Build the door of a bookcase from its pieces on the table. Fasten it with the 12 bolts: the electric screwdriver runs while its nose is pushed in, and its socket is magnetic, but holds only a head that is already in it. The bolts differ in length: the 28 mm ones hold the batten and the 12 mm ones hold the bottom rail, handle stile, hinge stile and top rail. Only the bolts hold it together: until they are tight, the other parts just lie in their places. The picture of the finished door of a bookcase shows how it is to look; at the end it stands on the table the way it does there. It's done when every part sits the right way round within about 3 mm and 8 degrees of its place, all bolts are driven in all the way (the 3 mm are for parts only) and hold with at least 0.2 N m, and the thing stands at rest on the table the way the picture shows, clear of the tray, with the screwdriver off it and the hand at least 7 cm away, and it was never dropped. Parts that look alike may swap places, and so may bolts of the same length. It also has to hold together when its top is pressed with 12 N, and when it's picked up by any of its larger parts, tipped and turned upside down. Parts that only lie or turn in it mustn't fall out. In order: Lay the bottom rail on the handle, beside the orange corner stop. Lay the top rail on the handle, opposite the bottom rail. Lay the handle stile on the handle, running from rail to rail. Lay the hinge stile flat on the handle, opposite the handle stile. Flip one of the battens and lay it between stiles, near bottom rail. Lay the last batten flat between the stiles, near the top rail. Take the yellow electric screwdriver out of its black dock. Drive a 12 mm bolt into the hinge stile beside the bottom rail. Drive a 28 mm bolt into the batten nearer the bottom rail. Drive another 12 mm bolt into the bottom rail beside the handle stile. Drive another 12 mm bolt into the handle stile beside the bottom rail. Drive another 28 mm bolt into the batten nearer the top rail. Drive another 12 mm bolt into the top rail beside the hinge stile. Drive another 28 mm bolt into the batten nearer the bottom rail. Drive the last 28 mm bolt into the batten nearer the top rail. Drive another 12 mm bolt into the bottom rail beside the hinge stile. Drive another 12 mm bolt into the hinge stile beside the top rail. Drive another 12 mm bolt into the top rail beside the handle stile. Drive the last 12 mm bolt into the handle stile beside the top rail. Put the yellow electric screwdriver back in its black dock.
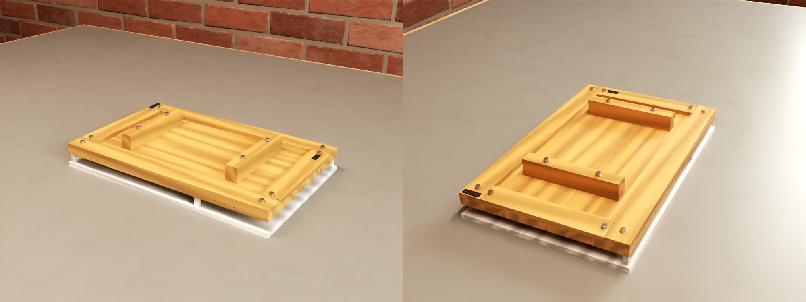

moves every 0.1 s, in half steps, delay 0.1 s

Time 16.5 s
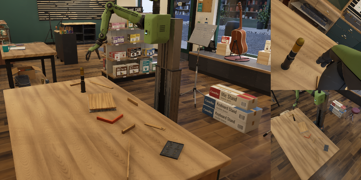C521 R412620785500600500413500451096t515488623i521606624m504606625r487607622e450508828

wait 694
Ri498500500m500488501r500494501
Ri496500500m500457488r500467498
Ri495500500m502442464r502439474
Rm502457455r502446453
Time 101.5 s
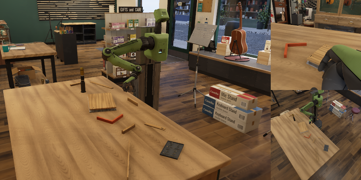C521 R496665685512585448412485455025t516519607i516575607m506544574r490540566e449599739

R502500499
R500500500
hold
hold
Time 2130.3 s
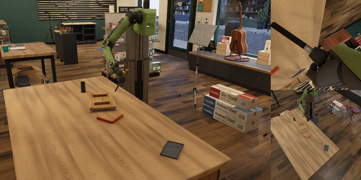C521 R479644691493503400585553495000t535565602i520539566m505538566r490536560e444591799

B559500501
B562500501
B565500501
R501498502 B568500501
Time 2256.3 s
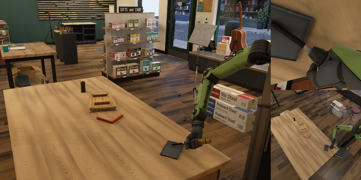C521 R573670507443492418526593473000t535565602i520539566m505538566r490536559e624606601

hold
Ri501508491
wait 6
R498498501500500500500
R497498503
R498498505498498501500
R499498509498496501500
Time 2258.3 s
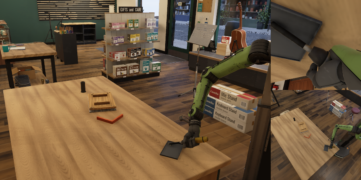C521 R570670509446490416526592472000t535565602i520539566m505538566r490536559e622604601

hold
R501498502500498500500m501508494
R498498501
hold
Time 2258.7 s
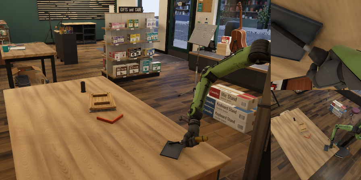C521 R571670510448489415527592472000t535565602i520539566m506538566r490536559e622603601

R498498501502500499500m500508494
R498496501
R498496501504498498500
R501496502
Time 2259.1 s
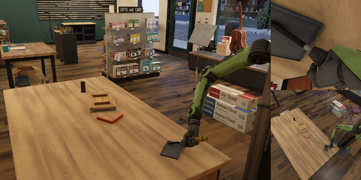C521 R570670510448489415527592472000t535565602i520539566m506538566r490536559e622603601

R504494500i501508491m499508494
R506492498504498498500
R505488496506496498500
R507484495507496497500
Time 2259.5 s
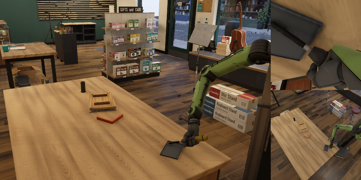C521 R571669510449491415528592474000t535565602i520539566m505538566r490536559e620601602

R506480498512494493500
R507480497512494493500
hold
hold
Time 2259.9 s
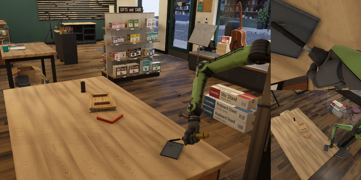C521 R572666509452498413532593481000t535565602i520539566m505538566r490536559e614594602

hold
hold
hold
hold
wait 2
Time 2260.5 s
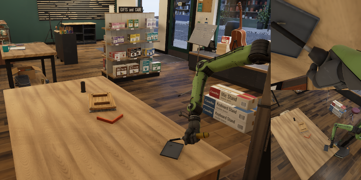C521 R572666509452499412532593481000t535565602i520539566m505538566r490536559e614593602

hold
hold
Rm500508494
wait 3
Rr499508495
hold
hold
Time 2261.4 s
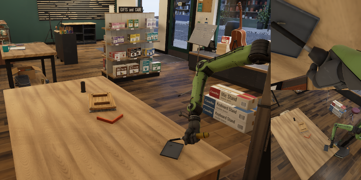C521 R572666509452499412532593481000t535565602i520539566m505538566r490536560e614593602

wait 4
Rr500508494
hold
hold
hold
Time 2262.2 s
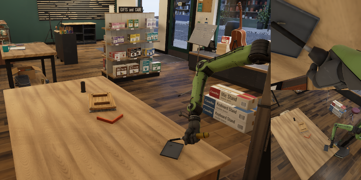C521 R572666509452499412532593481000t535565602i520539566m505538566r491536560e614593602

hold
hold
hold
hold
Rr499507494
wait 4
Rm501508495
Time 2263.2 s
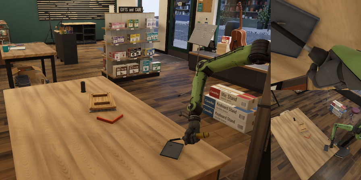C521 R572666509452499412532593481000t535565602i520539566m505538566r490536560e614593602

hold
hold
Rm500508494
Ri500508491
hold
hold
Rm499508494
hold
hold
Ri501508491
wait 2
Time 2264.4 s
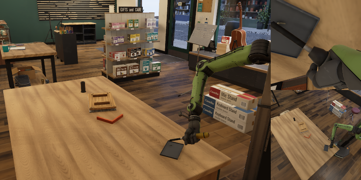C521 R572666509452499412532593481000t535565602i520539566m505538566r490536560e614593602

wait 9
Ri501508491
Rm501508494
hold
hold
Rm500508494
R499496498
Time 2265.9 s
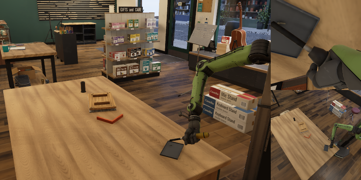C521 R572666509452499412532593481000t535565602i520539566m506538566r490536560e614593602

R488484492497496497500
R475470482491494495500
R459454474485490491500
R451442470482486488500m499508494
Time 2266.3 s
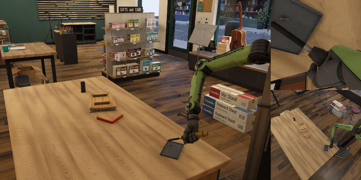C521 R570663507454497411534592479000t535565602i520539566m506538566r490536560e611591601

R441430472482484483500
R437426478483486481500
R433424491486486476500
R434424501489488472500
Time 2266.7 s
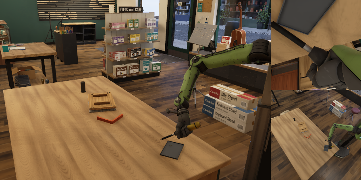C521 R558649502462490408546584472000t535565602i520539566m505538566r490536560e601583595

R431426511492494469500
R434430518493500466500
R438438523494504466500m500508494
R442446526494508466500
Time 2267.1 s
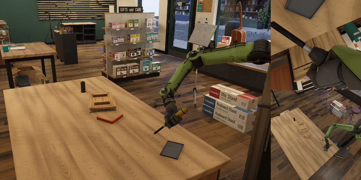C521 R544634503465492407565569469000t535565602i520539566m505538566r490536560e594575589

R443458525492514469500
R444466523490520471500
R449476519489524474500
R452484515488526475500
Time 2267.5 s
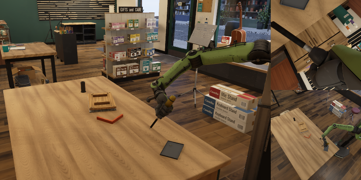C521 R531625509455496411576551460000t535565602i520539566m505538566r490536560e592575587

R455490512486526477500
R454496510487528479500
R456504507488528481500
R458508509488528481500
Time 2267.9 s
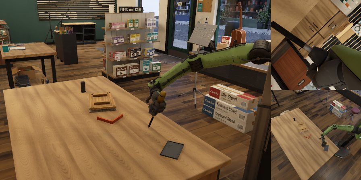C521 R521623512439497421574533442000t535565602i520539566m505538566r490536560e593581586

R462514507487528479500
R464520508487528479500
R471528508488526481500
R477530507491524482500
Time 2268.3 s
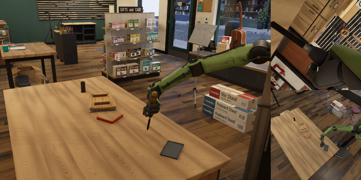C521 R512626514425500434565517426000t535565602i520539566m505538566r490536560e595588583

R483526505492518486500
R488520503495514487500
R494512502497508493500
hold
